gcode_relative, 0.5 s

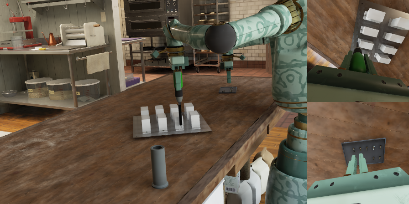R 496 -394 54, -4 -2 -100, -39 92 0, 9. L 428 371 191, 0 0 -100, 57 -82 0, 34. Base. Camera -202 1546 476, 52 -82 -25, -85 -52 -7

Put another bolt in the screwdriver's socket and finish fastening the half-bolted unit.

T1 G91 G1 X2.8 Y-12.9 Z-13.1 A0.5 B-1.5 C-4.8 S9.5
T2 G91 G1 X0.0 Y0.0 Z0.0 A0.0 B0.0 C0.0 S0.9
